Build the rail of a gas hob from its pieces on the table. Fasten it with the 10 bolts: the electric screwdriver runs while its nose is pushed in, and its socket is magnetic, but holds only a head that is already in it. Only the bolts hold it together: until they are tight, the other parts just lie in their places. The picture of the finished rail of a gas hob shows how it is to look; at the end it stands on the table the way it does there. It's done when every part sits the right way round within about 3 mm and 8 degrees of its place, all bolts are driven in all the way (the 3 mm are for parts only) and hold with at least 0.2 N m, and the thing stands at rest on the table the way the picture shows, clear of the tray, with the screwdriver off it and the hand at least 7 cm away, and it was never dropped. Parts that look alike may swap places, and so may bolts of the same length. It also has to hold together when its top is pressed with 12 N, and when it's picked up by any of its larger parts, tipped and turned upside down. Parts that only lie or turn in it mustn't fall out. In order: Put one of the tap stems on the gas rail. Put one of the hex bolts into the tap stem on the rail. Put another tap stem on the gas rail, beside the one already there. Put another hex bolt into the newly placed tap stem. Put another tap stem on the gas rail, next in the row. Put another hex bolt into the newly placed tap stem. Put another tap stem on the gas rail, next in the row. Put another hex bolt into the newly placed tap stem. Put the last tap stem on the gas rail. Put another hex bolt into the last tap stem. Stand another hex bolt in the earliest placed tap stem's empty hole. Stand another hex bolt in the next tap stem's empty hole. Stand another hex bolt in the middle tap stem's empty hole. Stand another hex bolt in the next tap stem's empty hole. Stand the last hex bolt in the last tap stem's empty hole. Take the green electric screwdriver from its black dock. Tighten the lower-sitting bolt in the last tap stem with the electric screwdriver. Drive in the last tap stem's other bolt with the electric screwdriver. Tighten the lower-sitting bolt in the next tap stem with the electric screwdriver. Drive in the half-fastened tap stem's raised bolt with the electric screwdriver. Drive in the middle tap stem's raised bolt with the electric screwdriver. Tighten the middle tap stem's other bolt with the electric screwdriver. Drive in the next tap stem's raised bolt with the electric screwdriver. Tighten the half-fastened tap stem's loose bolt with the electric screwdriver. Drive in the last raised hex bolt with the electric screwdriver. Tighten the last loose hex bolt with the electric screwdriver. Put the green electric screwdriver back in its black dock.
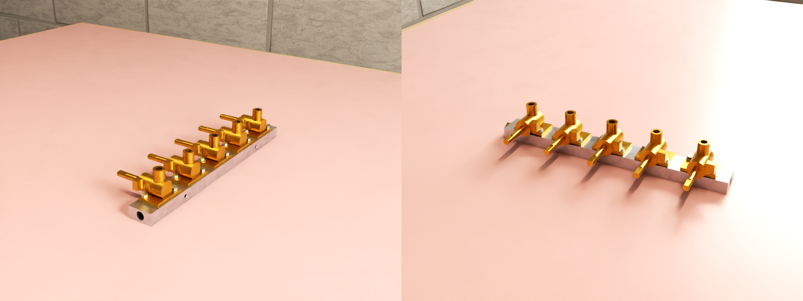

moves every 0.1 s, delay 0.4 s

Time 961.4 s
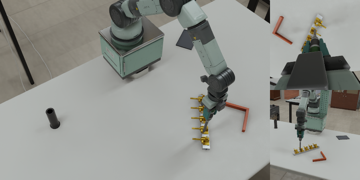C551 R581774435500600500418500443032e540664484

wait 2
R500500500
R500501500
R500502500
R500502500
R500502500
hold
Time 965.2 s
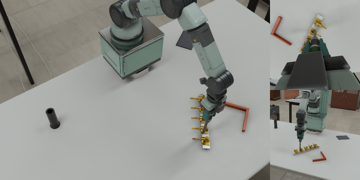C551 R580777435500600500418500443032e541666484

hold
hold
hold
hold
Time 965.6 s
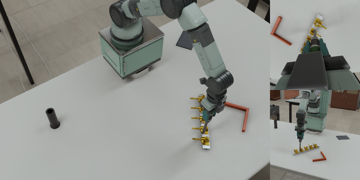C551 R580777435500600500418500443032e541666483

hold
hold
R499506501
hold
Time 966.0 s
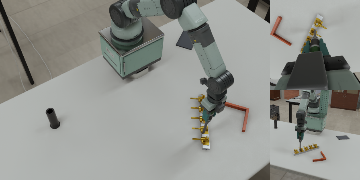C551 R580778435500600500418500443032e541666483

hold
hold
hold
hold
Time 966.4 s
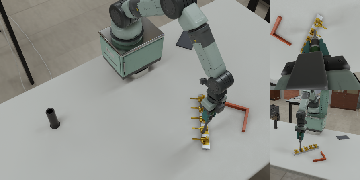C551 R580778435500600500418500443032e541666483

hold
hold
R499506501
hold
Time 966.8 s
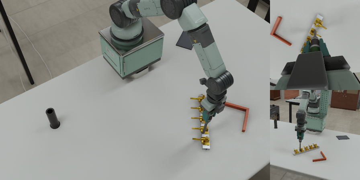C551 R580778435500600500418500443032e541666483

hold
hold
hold
hold
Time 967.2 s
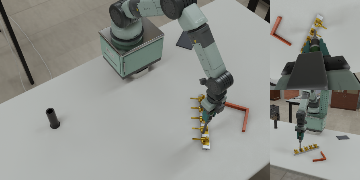C551 R580778435500600500418500443032e541666483

hold
hold
hold
hold
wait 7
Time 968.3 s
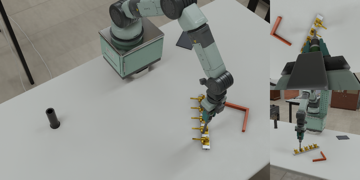C551 R580778435500600500418500443032e541666483

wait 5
R500500501
R500485501
R500472500
R500468499
R502474501
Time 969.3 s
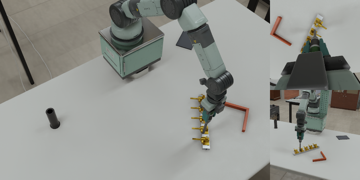C551 R580778435500600500418500443032e541666483

R507486508
R511494514
R512499516
R511501514
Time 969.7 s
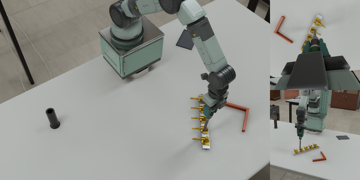C551 R580769435500600500418500443032e538662486

R507501509
hold
hold
hold
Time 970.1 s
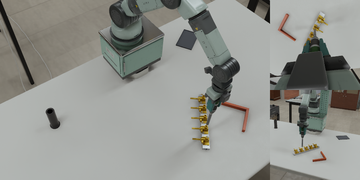C551 R584765440500600500418500443032e539660490

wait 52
R499500500
R498506501
R498511502
R499513502
R500511501
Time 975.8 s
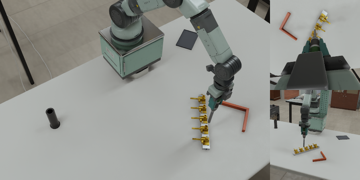C551 R586766442500600500418500443032e540659491

R500509500
R500507500
R500505500
R500504500
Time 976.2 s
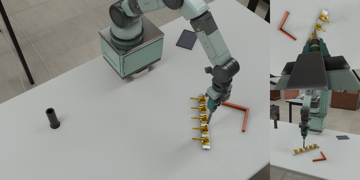C551 R585770443500600500418500443032e541661490

R500504500
R500503500
R500503500
R500504500
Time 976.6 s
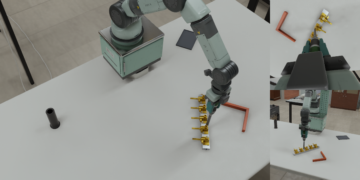C551 R585774443500600500418500443032e542663489

R499505500
R499507500
hold
hold
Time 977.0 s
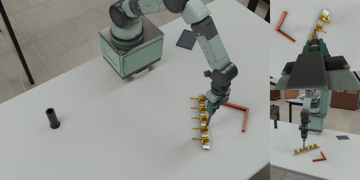C551 R585775443500600500418500443032e543663488

hold
hold
hold
hold
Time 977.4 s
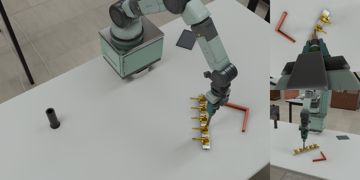C551 R585776443501600500418501443031e543664488

hold
hold
hold
hold
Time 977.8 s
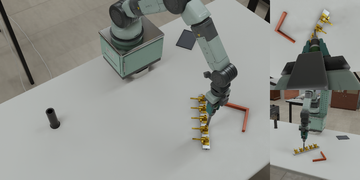C551 R585776443500600500418500443032e543664488

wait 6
R499504501
R499505501
R499505501
R499505501
hold
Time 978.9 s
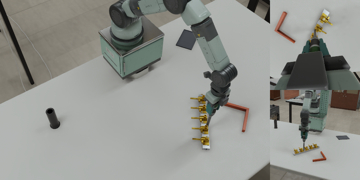C551 R585776443500600500418500443032e543664488

hold
R498505501
hold
R499505501
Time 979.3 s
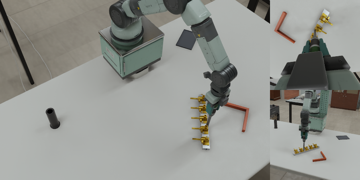C551 R585777443500600500418500443032e543664488

R499505501
hold
hold
R499505501
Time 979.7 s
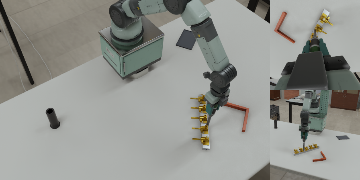C551 R585777443501600500418501443032e543664487

hold
R499505501
hold
R499505501
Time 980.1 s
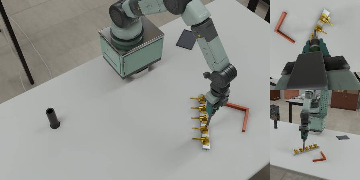C551 R585777443501600500418500443032e543664487

hold
R498505501
hold
R499505501
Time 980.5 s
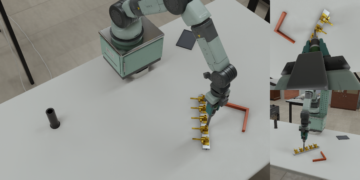C551 R585778443500600500418500443032e543665487

R499505501
hold
hold
R499505501
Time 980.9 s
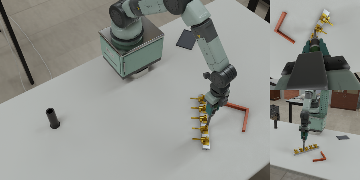C551 R585778443501600500418501443032e543665487

hold
R499505501
hold
R498505501
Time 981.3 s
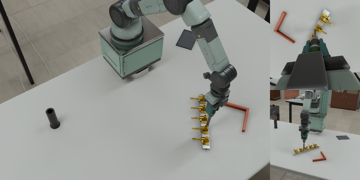C551 R585778443501600500418500443032e543665487

hold
R499505501
R499505501
hold
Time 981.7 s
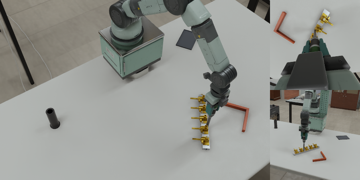C551 R585778443500600500418500443032e543665487

hold
hold
hold
R498506501
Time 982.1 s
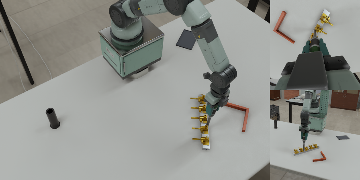C551 R585778443500600500418500442032e543665487

hold
R499505501
hold
hold
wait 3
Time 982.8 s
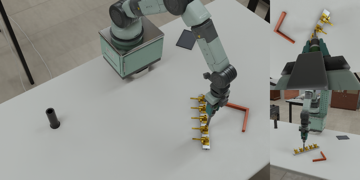C551 R585778443500600500418500443032e543665487

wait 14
R498504501
R499491501
R500475500
R500467500
R500465498
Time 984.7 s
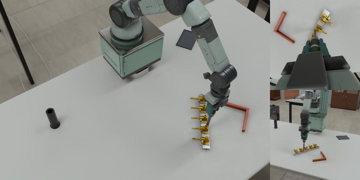C551 R585778443500600500418500443032e543665487

R499476489
R498489477
R496496470
R496499469
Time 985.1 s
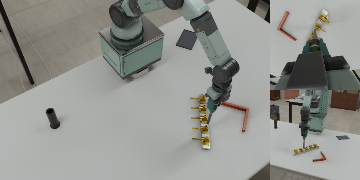C551 R585768443500600500418500443032e541661490

R496500469
R497501471
R498500480
R499500492
